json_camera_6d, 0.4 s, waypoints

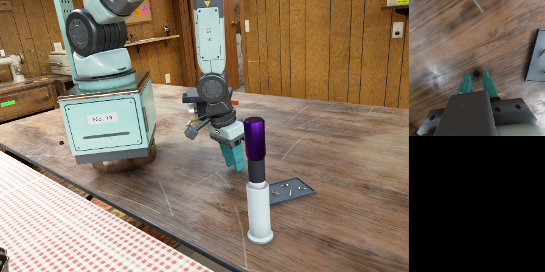R 80 70 896, 27 86 44, 53 25 -81, 27. Camera 408, -10 -93 -35
{"arm": {"position": [0.080, 0.070, 0.896], "rotation": [0.802, -0.452, 0.391, 0.534, 0.249, -0.808], "gripper": 0.027}}

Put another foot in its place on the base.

{"arm": {"position": [0.080, 0.077, 0.898], "rotation": [0.802, -0.452, 0.391, 0.534, 0.248, -0.808], "gripper": 0.027}}
